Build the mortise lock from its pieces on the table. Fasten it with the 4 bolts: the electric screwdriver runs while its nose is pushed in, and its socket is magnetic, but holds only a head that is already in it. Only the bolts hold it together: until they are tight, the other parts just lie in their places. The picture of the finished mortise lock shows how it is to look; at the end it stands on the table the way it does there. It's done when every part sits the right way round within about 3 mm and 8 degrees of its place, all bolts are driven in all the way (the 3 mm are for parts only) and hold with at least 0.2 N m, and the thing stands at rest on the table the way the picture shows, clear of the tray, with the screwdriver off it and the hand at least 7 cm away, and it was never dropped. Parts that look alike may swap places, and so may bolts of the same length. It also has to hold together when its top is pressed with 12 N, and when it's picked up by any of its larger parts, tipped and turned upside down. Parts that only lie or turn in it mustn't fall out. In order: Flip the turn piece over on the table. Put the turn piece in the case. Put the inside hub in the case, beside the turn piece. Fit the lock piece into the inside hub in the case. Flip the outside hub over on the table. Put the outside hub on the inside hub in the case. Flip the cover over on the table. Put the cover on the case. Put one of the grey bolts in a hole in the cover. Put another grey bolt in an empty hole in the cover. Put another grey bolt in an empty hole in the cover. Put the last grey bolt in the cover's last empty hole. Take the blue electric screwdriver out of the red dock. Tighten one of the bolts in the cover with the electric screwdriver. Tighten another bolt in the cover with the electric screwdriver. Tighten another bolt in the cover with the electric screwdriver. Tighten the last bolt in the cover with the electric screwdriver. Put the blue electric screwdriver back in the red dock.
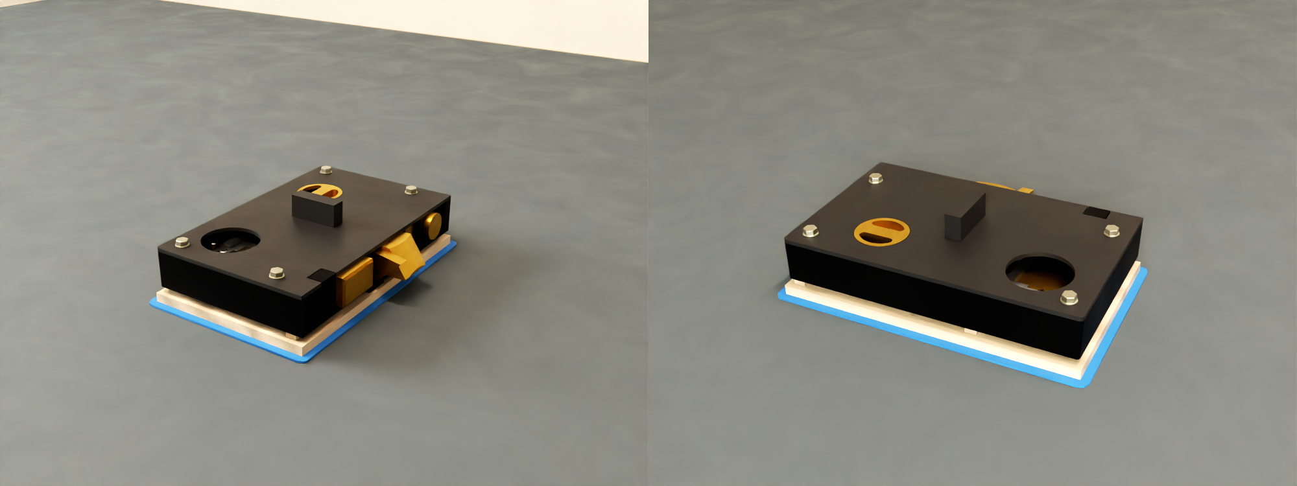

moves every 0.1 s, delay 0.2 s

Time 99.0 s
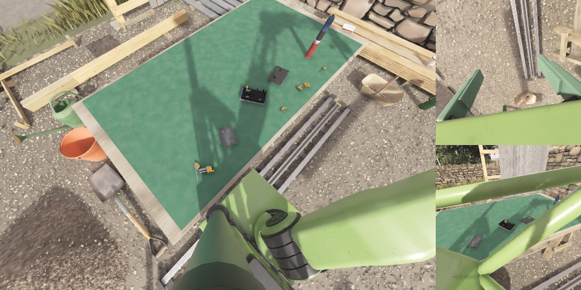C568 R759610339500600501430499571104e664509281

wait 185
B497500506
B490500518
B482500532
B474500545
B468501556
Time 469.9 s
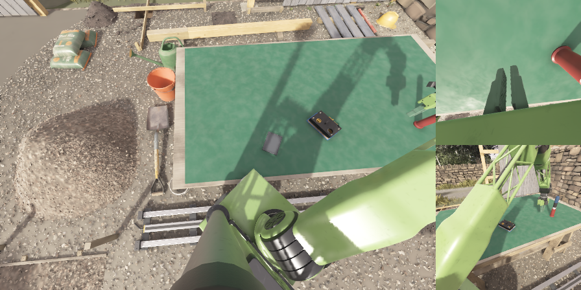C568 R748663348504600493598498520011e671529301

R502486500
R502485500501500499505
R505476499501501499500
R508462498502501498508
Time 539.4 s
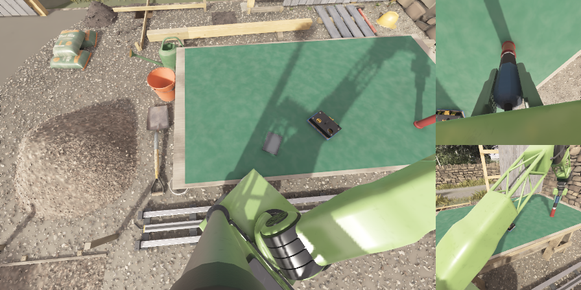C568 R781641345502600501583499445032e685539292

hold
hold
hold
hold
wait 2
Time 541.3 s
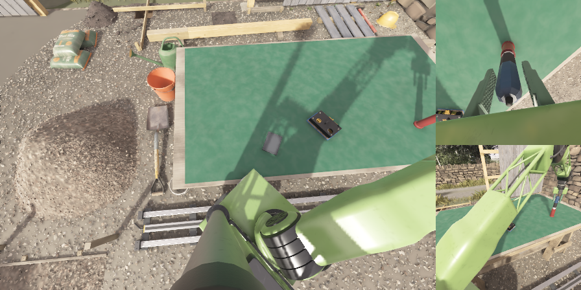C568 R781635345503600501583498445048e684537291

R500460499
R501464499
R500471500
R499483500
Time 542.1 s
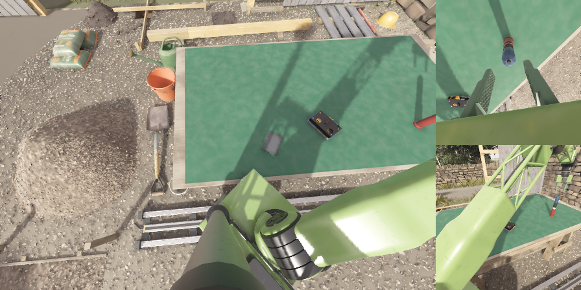C568 R780613344502600501583499445059e680531289

hold
hold
hold
hold
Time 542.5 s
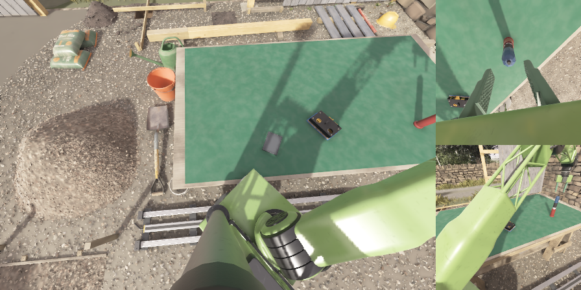C568 R780613344502600501583499445056e680531289

hold
hold
hold
hold
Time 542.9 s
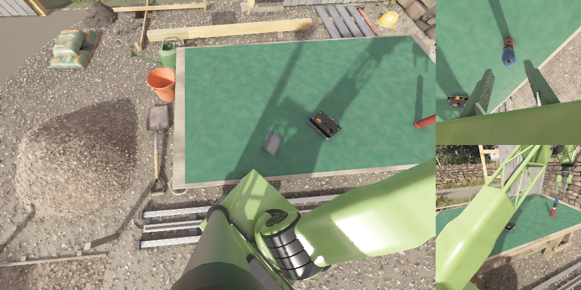C568 R780613344502600501583499445056e680531289

hold
hold
hold
hold
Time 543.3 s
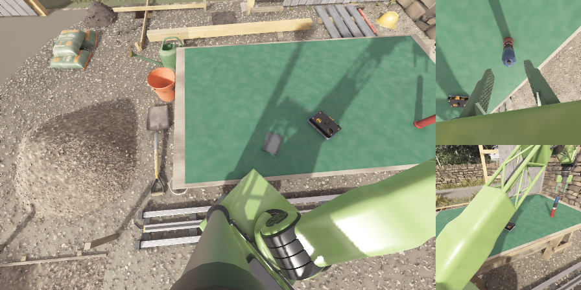C568 R780613344502600501583499445056e680531289

done
